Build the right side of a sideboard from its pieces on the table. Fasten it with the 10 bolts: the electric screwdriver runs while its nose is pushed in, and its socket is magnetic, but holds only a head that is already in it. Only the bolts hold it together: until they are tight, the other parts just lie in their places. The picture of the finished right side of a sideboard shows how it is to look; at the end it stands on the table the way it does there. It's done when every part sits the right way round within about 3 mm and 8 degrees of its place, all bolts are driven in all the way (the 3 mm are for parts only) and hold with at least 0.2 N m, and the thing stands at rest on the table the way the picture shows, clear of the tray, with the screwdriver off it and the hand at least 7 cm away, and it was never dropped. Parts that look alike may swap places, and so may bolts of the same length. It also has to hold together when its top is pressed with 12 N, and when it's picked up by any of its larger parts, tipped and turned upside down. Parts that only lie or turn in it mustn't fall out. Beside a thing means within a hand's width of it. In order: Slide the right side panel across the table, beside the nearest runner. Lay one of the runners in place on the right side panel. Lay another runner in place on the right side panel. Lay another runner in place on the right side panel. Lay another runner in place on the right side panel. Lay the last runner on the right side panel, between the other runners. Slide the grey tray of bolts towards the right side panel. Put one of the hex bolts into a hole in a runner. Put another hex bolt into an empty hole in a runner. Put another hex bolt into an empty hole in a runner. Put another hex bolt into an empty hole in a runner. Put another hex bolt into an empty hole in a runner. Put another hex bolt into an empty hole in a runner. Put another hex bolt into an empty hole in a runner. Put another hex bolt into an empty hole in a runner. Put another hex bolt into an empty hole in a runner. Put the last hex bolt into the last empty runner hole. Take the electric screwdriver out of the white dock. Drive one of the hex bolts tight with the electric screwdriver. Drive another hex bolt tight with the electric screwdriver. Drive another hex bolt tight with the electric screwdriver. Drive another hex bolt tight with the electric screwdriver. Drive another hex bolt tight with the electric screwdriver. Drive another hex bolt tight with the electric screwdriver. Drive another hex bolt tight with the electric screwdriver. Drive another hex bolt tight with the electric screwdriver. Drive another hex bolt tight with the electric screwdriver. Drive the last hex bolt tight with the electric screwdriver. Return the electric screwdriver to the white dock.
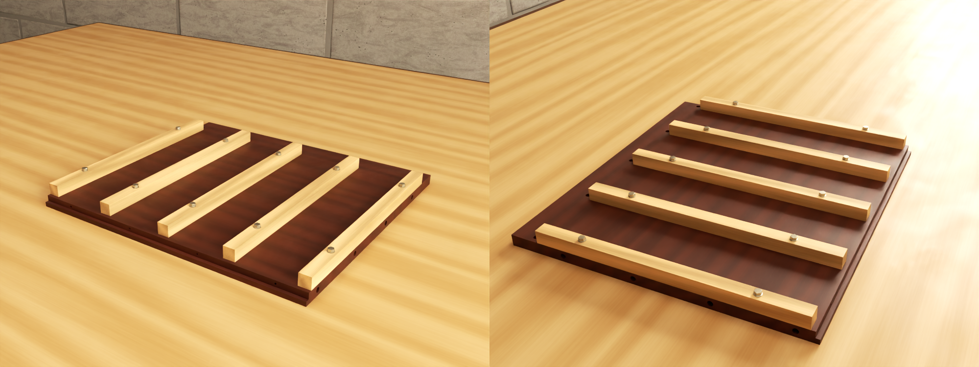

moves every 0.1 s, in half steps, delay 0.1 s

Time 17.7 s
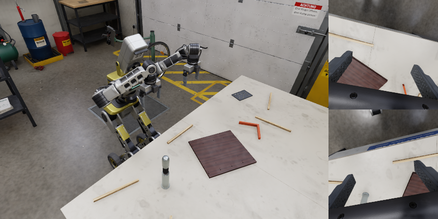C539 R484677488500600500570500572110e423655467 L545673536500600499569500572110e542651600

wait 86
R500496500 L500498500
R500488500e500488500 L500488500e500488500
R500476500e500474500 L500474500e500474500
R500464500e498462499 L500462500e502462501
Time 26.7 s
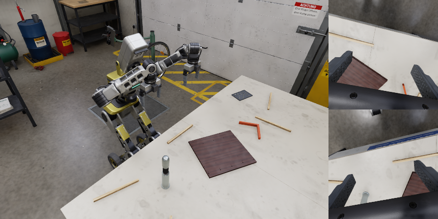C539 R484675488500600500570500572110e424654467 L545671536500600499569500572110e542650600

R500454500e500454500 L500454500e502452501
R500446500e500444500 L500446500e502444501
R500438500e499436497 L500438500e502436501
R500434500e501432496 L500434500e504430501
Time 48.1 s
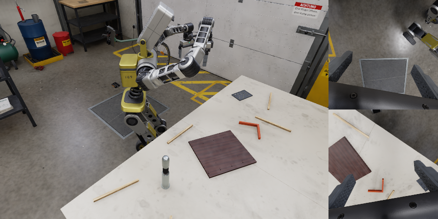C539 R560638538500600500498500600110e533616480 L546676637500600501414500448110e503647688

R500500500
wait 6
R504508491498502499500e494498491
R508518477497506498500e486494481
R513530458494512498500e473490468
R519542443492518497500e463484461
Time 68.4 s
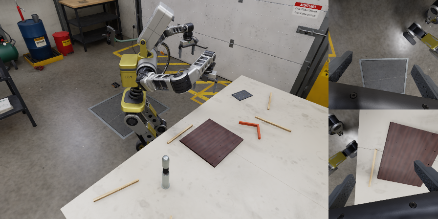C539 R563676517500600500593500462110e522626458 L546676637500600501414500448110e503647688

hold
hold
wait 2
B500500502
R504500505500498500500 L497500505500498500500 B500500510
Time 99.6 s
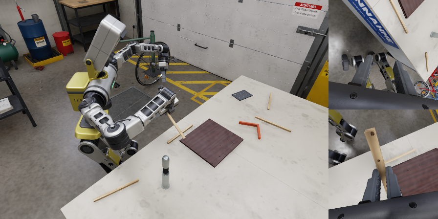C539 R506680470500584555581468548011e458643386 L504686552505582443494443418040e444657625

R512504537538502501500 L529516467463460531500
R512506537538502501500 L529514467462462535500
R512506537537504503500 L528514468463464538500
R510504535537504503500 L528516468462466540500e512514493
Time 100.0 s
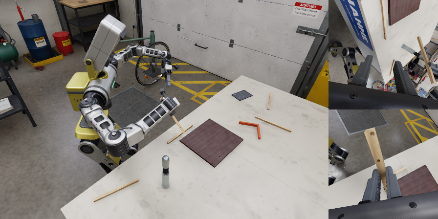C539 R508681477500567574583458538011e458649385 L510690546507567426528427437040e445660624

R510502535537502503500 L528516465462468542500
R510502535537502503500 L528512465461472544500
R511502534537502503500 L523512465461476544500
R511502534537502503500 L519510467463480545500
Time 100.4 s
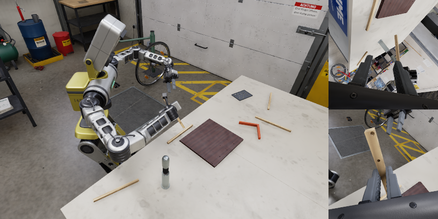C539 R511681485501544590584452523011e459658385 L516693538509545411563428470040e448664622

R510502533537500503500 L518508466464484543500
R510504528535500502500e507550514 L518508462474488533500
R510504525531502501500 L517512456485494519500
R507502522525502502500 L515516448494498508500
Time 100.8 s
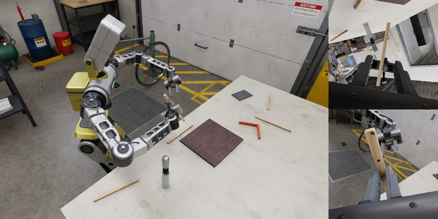C539 R513682492500519598586449509011e460669388 L520695530510524403585447496040e453671619

R505498518521500502500 L514518442
R506500513516500501500 L510514449
R503500509512500501500 L504510464
L502504482
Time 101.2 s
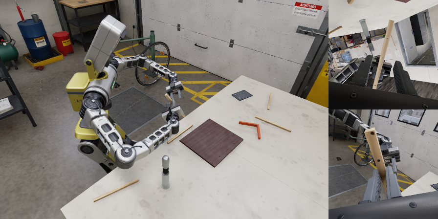C539 R514682496501503600586450500011e461677392 L523698519510522403587450498040e459675613

hold
R500500500 L500500500
hold
hold
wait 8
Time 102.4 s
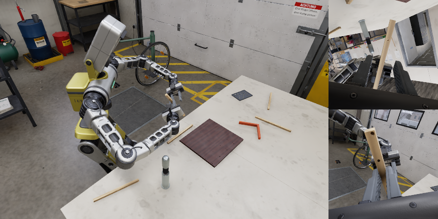C539 R514682497501500600586450499011e461679392 L524699517510522403587450498040e460676612

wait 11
L500502493500500500490
L502502479
L504504464498500499500
L508506452
L507508449
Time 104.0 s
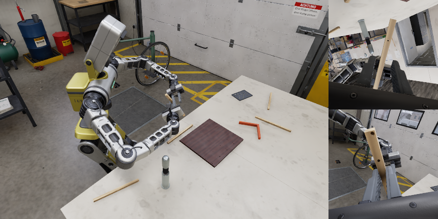C539 R514682497501500600586450499011e461679392 L524700511510521403586450498030e464677608

L505506456
L504506464
L504506472
L503502481
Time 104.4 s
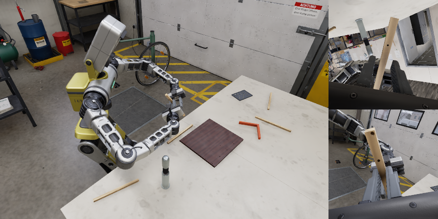C539 R514682497501500600586450499011e461679392 L526701502510521403586450498030e468679603

L501500491
hold
hold
L500500500500500500470
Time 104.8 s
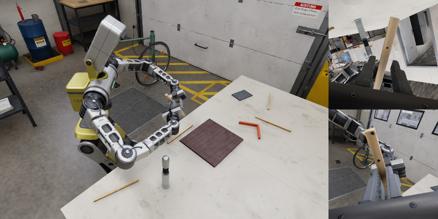C539 R514682497501500600586450499011e461679392 L526701500510521403586450498030e469679603

hold
hold
L500500500
hold
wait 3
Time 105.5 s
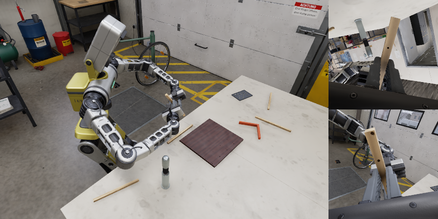C539 R514682497501500600586450499011e461679392 L526702500510521403586450498011e469679603

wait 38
R500500500500500500525
hold
hold
hold
R499500497 L499498502
R499500487 L498496518
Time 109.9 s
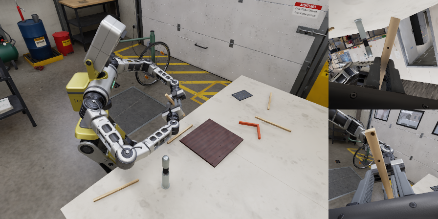C539 R514682497501500600586450499036e461679392 L526702500510521403586450498011e469679603

R497498472 L496494538
R498498453 L494494563501500498500
R497498436 L496496582508502496500e468472541
R490496428498500503500 L499506593522504488500
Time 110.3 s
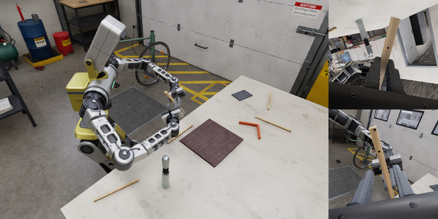C539 R514682489501500600586449499036e456677388 L525701510511522403586449498011e463676610

R479490431492500504500 L503520598534508484500
R458482458475500510500 L502528599539510480500
R442472486457500515500 L502528602539510480500
R435470505453502517500 L502528606541512482500
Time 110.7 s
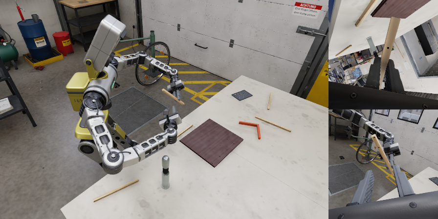C539 R509680477501510600588453503036e449671381 L525704529509541409580442482011e459669615

R432470508453504517500 L503528605540514483500
R432472498450506517500 L503528605542516484500
R434474483447508518508 L503528605540518486500
R445482459445512519500 L503528608540518486500
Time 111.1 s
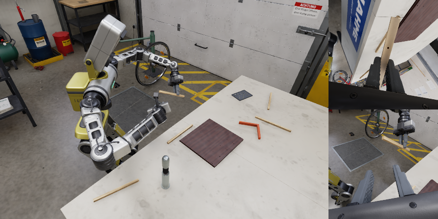C539 R495673477501545589593468516036e444656377 L525710552508566425569442456011e454663619

R458490441443514517500e488456497 L504528606539518488500
R471498428444514516500 L504526606538520489500
R480504422445514514500 L504524606540522490500
R487508415446514512500 L505522604539522492500
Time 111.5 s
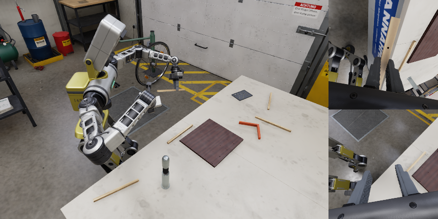C539 R485671463502581558598487515044e441646376 L525716579505586450554455428011e452660621

R491510408449514512500 L505520604540524493500
R496512404450514510500 L506520607539524495500
R499514403454514508500e493488500 L506520607538524497500e511488495
R501514412461512505500 L505520601537524498500
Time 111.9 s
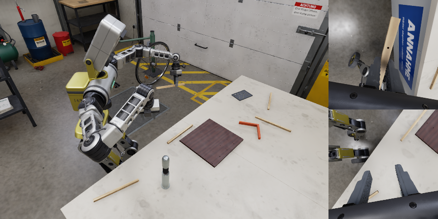C539 R483673445501596528600497507044e441644376 L526720600502596473540474412011e453659620

R500514423468510505500 L505516590534522499500
R501512443476508503500 L504514567526516500500
R503510463483504503500 L504512545518510502500
R502506482492502502500 L502506523509506501500
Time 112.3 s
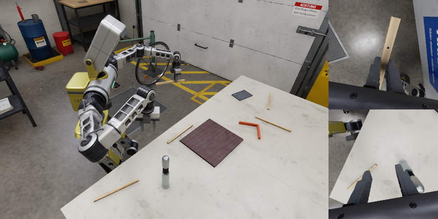C539 R484675429500600504600500499044e438643375 L526724619500600497525497403011e455658619

R501502496 L500502507
hold
hold
hold
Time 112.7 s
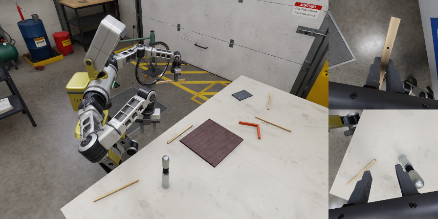C539 R484676426500600500600500498044e438644375 L526724622499600501522501403011e456658619

hold
B500500498
R496500495 L506500494500502500500 B500500492
R491500489500504500500 L517500482500504500500 B500500482
R483500482500506500500 L525500469500506500500 B500500472
R478502478500508500500 L530500462500508500500 B500500464
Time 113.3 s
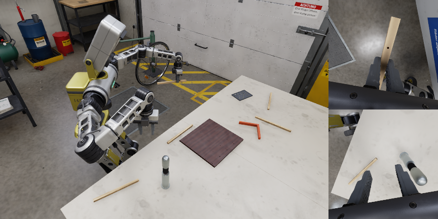C539 R481676424500600500600500495044e434644374 L531725618499600500519500402011e460658616

R477502480500508500500 L530498462500508500500 B500500456
R478500483500508500500 L527498463501508498500 B500500448
R478498483500508500500 L524500463501508498500 B500500441
R477500485500506500500 L520500463500506500500 B500500435
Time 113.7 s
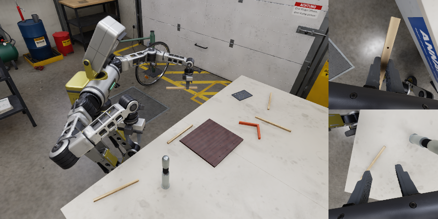C539 R465676410500600500597500476044e411646370 L551725591499600501499501400011e481658602

R479500488500506500500 L515500467500506500500 B500500430
R482500491500506500500 L513498470 B500500425
R484500495499504502500 L509498475500504500500 B500500422
R488500497499502502500 L506500480500504500500 B500500421
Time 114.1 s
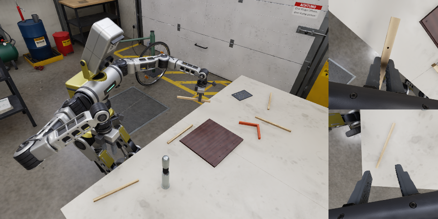C539 R440676397500600500587500452044e378649372 L569725550500600501474501403011e503659576

R491500499500502500500 L503500485 B500500420
R494500498500502500500 L501500491 B500500420
B500500421
R502500501 L501500503 B500500424
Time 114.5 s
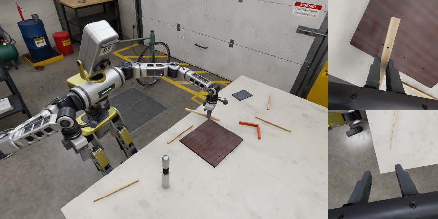C539 R411676391500600500572500430044e345649382 L576725504499600501450501413011e519659546

R506500502500498500500 L501500510 B500500427
R510500499 L502500516500498500500 B500500432
R513500499500496500500 L503500521500496500500 B500500438
R517500497500496500500 L506500528500496500500 B500500444
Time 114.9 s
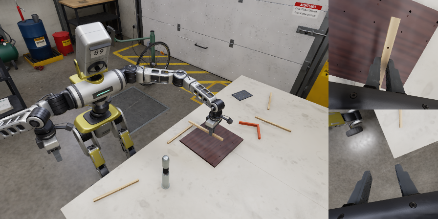C539 R387676391500600500555500417044e321649397 L573725467500600501432501426011e527659521

R519500496500496500500 L508500532500496500500 B500500451
R522500495500494500500 L511500534500494500500 B500500459
R525500495500492500500 L512500539500492500500 B500500468
R528500494500492500500 L515500543500492500500 B500500476
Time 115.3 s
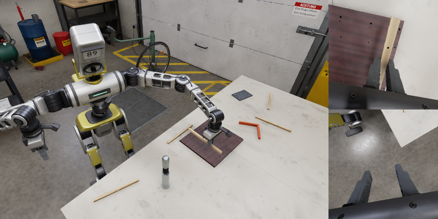C539 R375676394500600500545500411044e309647408 L568725448500600501424501435011e529659507

R529500493500492500500 L514500545500492500500 B500500486
R530500491500492500500 L515500546500492500500 B500500495
R529498493500492500500 L516500544499492502500
R522498495 L511500534
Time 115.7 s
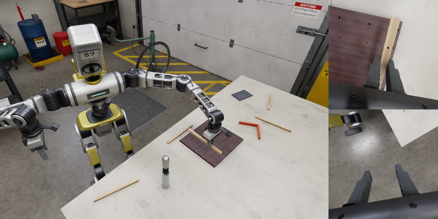C539 R376676394500600500546500411044e310645408 L568725449501600501425501434011e531658509

R514500497500498500500 L504500519500498500500
Re503492499
L501500503
hold
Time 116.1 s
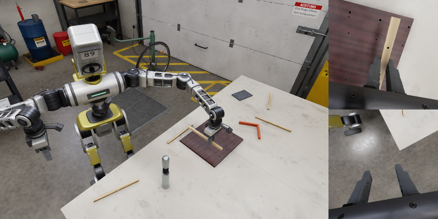C539 R379676393500600501549501413044e312643406 L570725454500600501427500432011e531658514

hold
hold
L502500501
L500500500
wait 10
L498502499
L491512496
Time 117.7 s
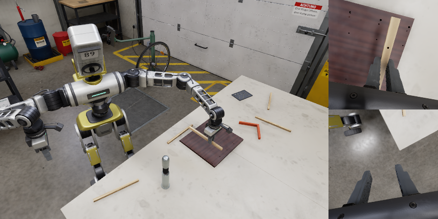C539 R379676393500600501549501413044e312643406 L570725455500600501427501432011e531658514

L479524491
L469538485
L462548482
L461550479
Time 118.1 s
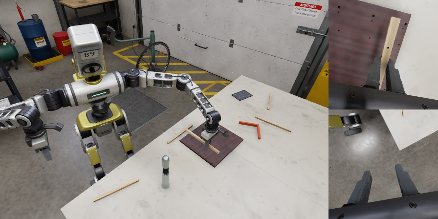C539 R379676393500600500549500413044e312643406 L565731452500600501427501432011e531660514

L464548481497500501500
L476542489
L486536496
L494532498
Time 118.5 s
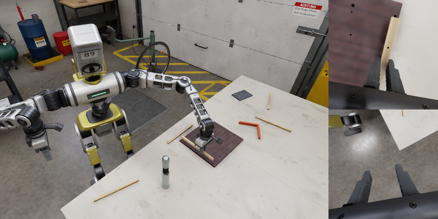C539 R379676393500600500549500413044e312643406 L558742449500600500427500432011e531664512

L497526501
L499514502
hold
hold
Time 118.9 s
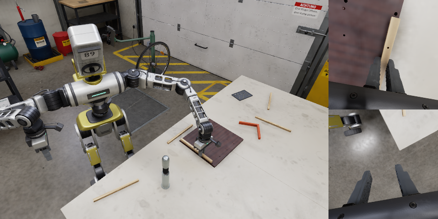C539 R379676393500600501549501413044e312643406 L558745449500600500427500432011e530666511

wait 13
L500502500
L500506500
L500510500
L500510500
L500510500
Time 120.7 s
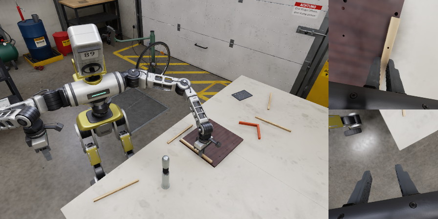C539 R379676393500600500549500413044e312643406 L558746449500600500427500432011e530666510

hold
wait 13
L500504500
L502502501500500500519
L502500501
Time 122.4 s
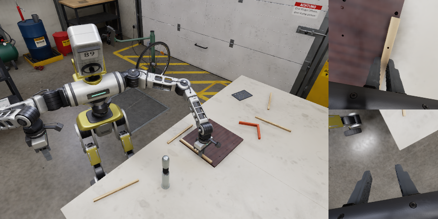C539 R379676393500600500549500413044e312643406 L558747449500600500427500432011e530666510

hold
hold
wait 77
R506504502 L499494497
R518510505497500498500 L499480497
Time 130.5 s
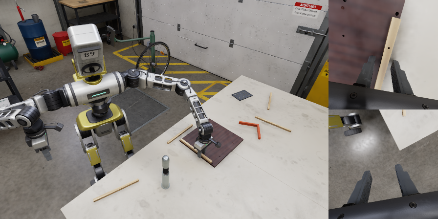C539 R379676393500600501549501413044e312643406 L558747449500600500427500432030e530666510

R536520511493500496500 L498458499
R554532519489500495500 L495434504
R571540523486500493500 L484418506500510500514
R582544525484500492500 L466416511501536498500
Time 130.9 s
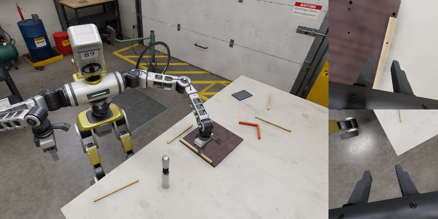C539 R387680395502600495549495413044e316643404 L557738449500600500427500432030e531663513

R583544526482500491500 L450422517501556498500
R585544527483500489500e569490464 L440426518500564500500
R585546527483500489500 L436428517500566500500
R582546525483500489500 L434432521502568501500
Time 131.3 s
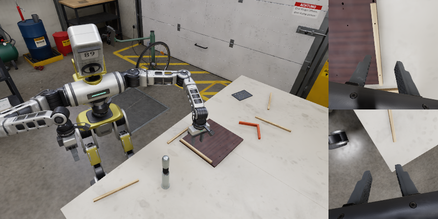C539 R405690401509598483548481414044e330641396 L548720452501600500408501462044e531657522

R583546523485500490500 L434434524502566501500
R583546523485502490500 L435434522502566501500
R582544525483502489500e605508486 L435432522502566501500
R582542525482500491500 L434430524502566501500e497478515
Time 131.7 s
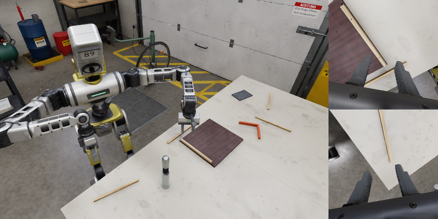C539 R423700407516595472545468417044e351643389 L533705456501600500401501511044e531654529

R584540525482500491500 L434428524502566501500
R586542523483500489500 L435430519502568501500
R582542521483500489500 L436432517502566501500
R575538521484500492500 L438434517502562501500
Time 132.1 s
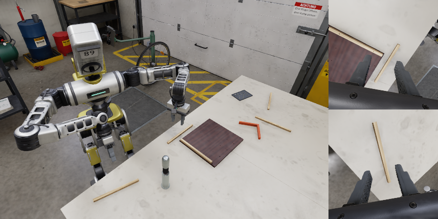C539 R441710413522589460542454422044e375646390 L519690461502600500418502557044e530650531

R565534521486500493500 L446442517502554501500
R549526516490500493500 L461458512502540501500
R529516510493500496500 L476474508502524501500
R512508503 L489488502
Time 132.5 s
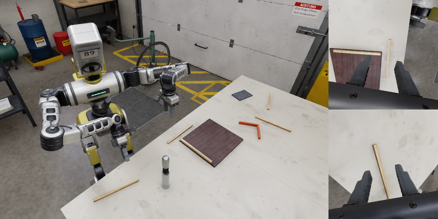C539 R455717418527583451540444427044e392652395 L508677464502600500446501584044e530646529

hold
hold
hold
hold
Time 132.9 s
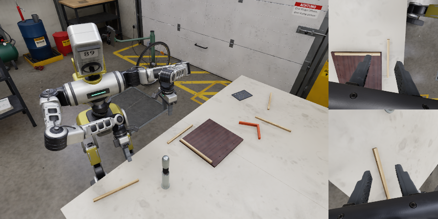C539 R457718418528582450539443428044e394653396 L507676465501600500450500587044e530646528

hold
L500500500500502500500
hold
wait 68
R499506494505500503490
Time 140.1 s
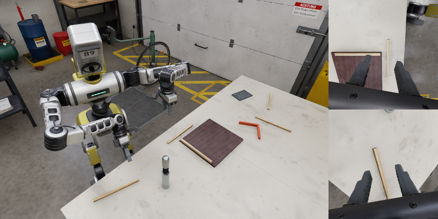C539 R457718418528582450539443428044e394652396 L507676465501600500451500587044e530646528

R495516485513500506500
R489534469523500513500
R484550456534500520500
R485560447542500523500
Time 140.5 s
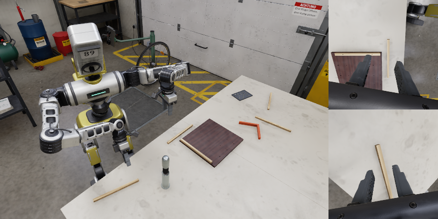C539 R455723413521590461543456421034e389654394 L507676465501600500451500587044e530646528

R486564445547500524500
R488562453545500523500
R489556466537500517500
R493550478524500511500
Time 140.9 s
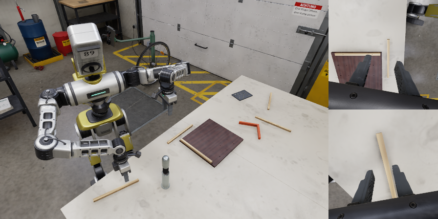C539 R452737402504600493547492412034e383662392 L507676465501600500451500587044e530646528

R494546484
R497542491
R498536496
R500526500500500500500
